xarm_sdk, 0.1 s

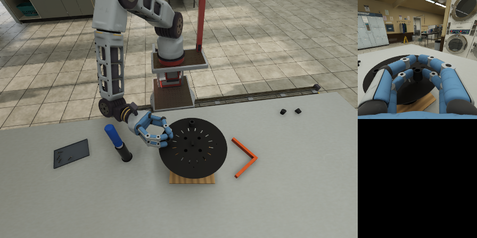R 940 -73 211, 64 76 -4, 76 -64 0, 3, tips 18 -9 145, 18 9 144, -18 17 146, -18 -16 146. Base. Camera 1235 -56 672, -62 6 -78, 13 99 -3
arm.set_servo_cartesian([939.7, -73.3, 210.9, -178.9, -87.6, 48.8])
arm.set_gripper_position(18)
arm.move_thumb(18.4, -9.4, 144.7)
arm.move_index(18.4, 9.3, 144.2)
arm.move_middle(-18.4, 16.7, 146.2)
arm.move_ring(-18.4, -16.1, 146.2)
base.move(0.0, 0.0, 0.0)

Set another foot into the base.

arm.set_servo_cartesian([940.1, -72.6, 208.7, -179.6, -87.5, 49.5])
arm.move_thumb(18.3, -9.6, 144.7)
arm.move_index(18.4, 9.1, 144.1)
arm.move_middle(-18.4, 9.3, 143.8)
arm.move_ring(-18.4, -8.9, 143.9)
